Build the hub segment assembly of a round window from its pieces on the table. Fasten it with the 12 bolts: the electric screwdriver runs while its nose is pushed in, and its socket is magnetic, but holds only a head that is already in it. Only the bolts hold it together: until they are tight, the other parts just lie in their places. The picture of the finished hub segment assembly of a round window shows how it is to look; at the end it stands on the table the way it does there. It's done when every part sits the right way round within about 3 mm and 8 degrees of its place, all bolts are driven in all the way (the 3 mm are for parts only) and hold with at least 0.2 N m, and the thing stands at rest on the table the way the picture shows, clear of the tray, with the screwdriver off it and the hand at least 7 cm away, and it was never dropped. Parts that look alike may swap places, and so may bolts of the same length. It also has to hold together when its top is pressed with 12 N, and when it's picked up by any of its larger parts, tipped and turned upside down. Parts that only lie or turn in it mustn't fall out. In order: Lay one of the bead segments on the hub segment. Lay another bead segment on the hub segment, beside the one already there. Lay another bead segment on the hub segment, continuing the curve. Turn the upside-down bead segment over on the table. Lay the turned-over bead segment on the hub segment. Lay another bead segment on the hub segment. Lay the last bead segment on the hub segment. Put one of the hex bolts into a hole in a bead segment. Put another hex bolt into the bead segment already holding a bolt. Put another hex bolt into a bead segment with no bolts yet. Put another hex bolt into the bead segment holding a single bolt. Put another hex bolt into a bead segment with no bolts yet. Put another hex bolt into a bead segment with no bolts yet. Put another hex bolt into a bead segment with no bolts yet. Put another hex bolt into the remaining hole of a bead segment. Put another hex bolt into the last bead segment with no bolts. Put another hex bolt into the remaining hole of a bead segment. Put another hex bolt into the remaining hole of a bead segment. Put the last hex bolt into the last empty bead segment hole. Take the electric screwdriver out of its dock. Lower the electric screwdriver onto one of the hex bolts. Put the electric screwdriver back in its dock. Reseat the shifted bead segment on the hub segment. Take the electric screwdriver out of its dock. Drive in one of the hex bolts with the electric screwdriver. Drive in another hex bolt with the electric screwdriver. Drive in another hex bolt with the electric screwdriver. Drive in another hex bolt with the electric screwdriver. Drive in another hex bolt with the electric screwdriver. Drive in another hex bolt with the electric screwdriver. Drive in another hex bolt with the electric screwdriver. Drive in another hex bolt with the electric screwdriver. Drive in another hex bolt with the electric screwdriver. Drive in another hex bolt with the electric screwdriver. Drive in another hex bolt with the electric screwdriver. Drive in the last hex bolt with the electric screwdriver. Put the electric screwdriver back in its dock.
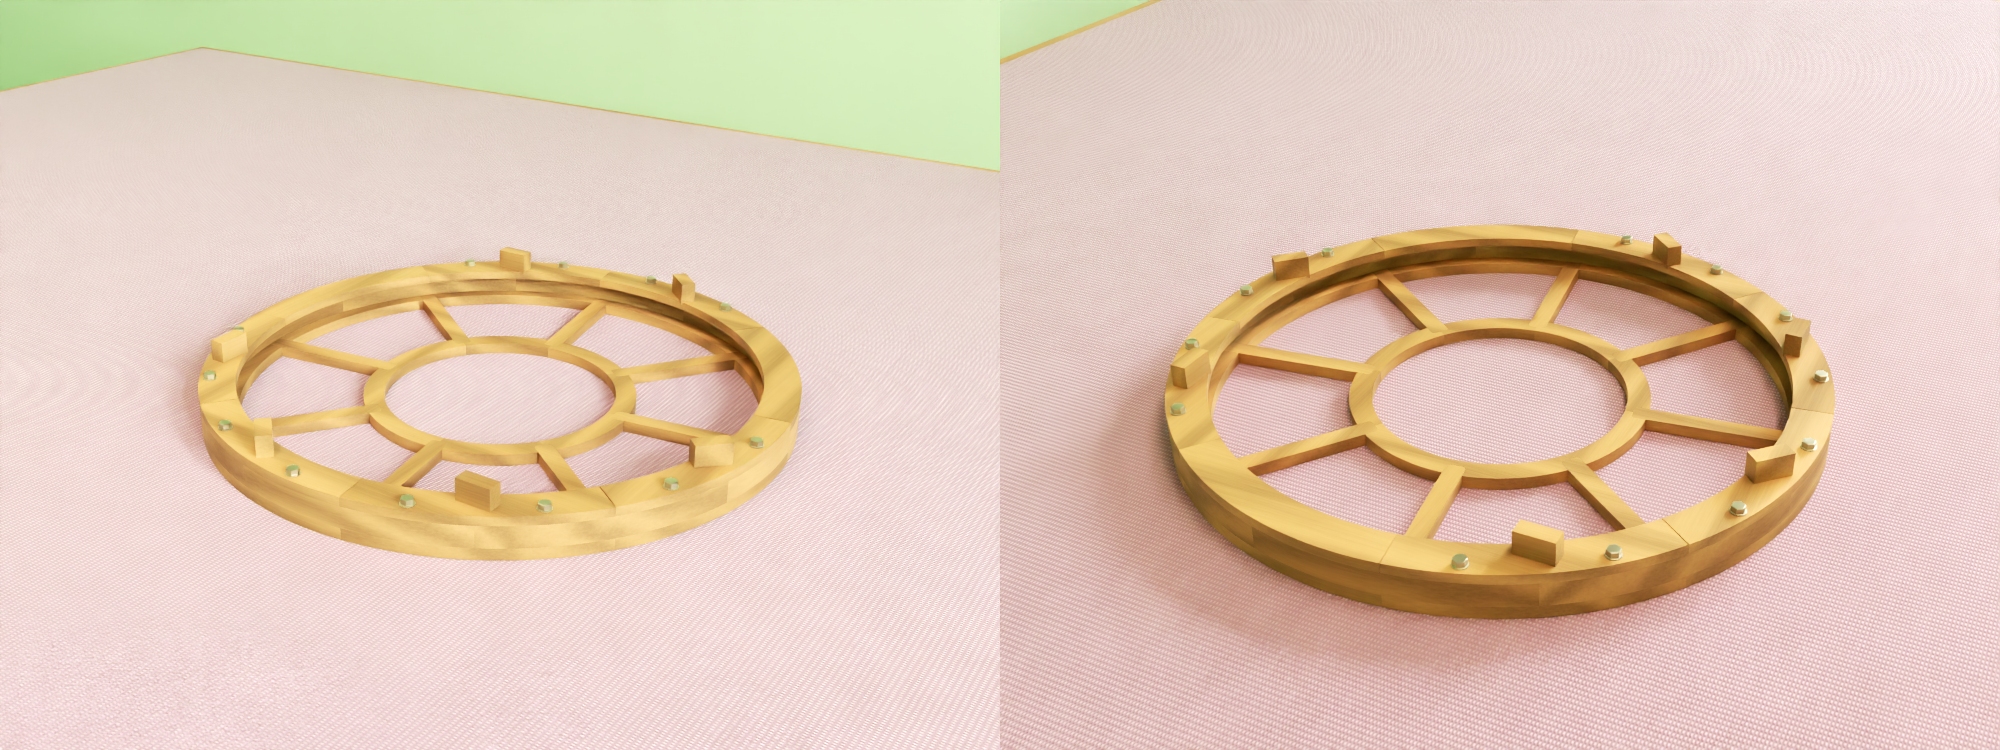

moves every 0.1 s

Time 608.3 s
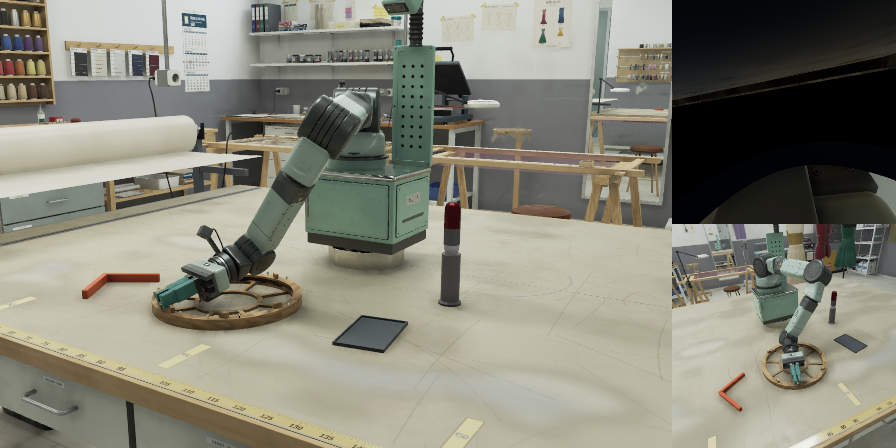C512 R413606561429523434568500427006e496524582

hold
hold
hold
hold
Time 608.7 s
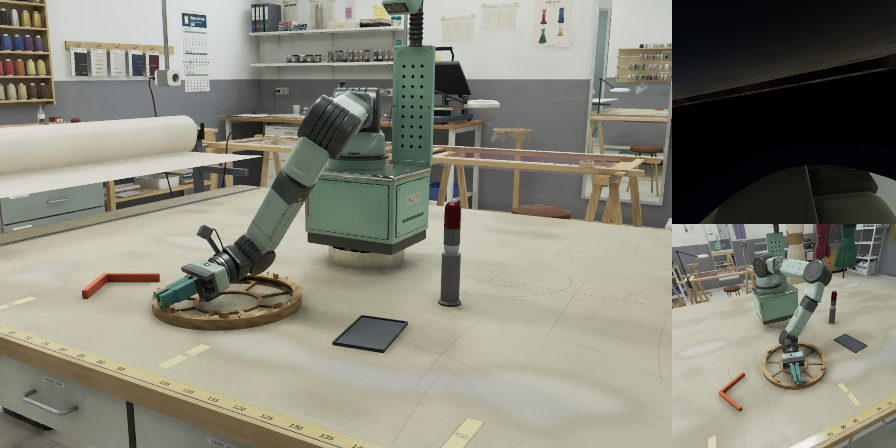C512 R413606561429523434568500427006e496524582

hold
hold
hold
hold
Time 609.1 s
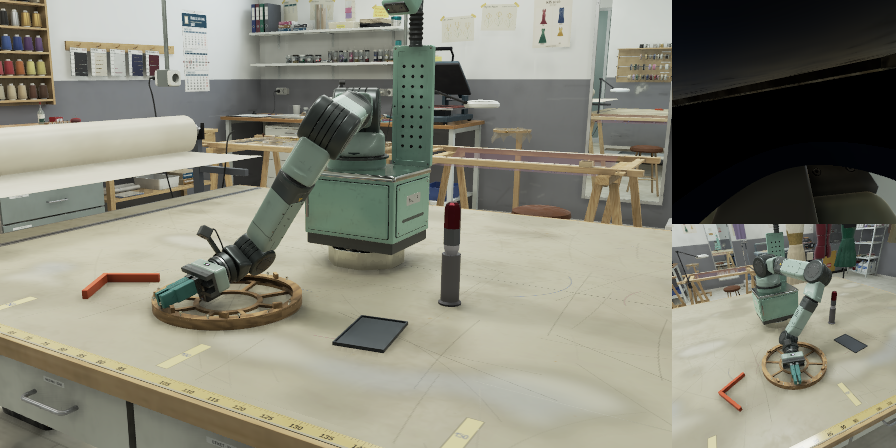C512 R413606561429523434568500427006e496524582

hold
hold
hold
hold
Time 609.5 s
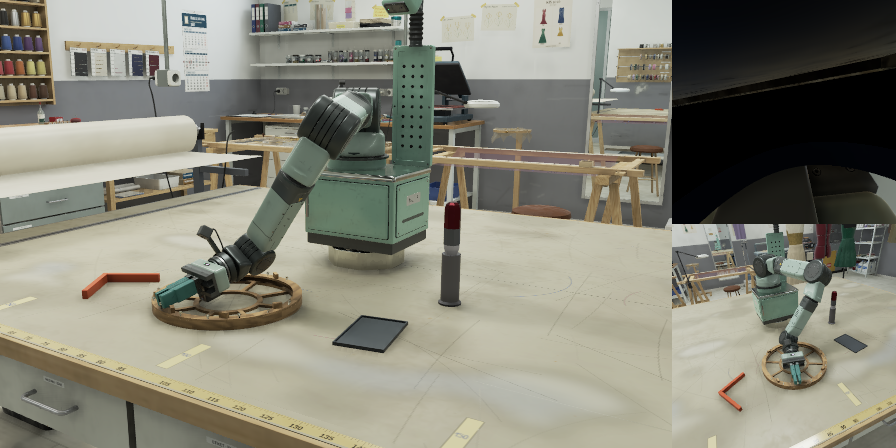C512 R413606561429523434568500427006e496524582

hold
hold
hold
hold
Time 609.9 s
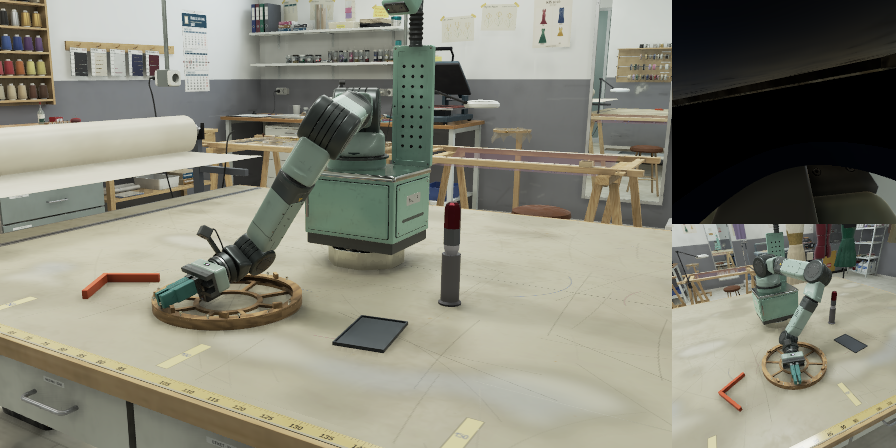C512 R413606561429523434568500427006e496524582

hold
hold
hold
hold
